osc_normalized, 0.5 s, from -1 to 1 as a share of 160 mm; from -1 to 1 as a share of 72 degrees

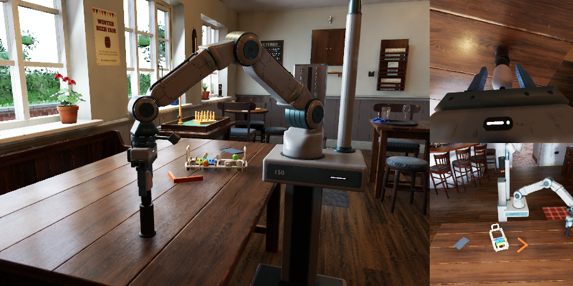R 553 -384 142, 0 0 -100, 95 30 0, 60. Base. Camera 1313 100 444, -92 -33 -19, -34 94 0

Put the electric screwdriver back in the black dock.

[0.001, -0.002, 0.322, 0.000, 0.000, 0.000, -0.09, 0.000, 0.000, 0.000]
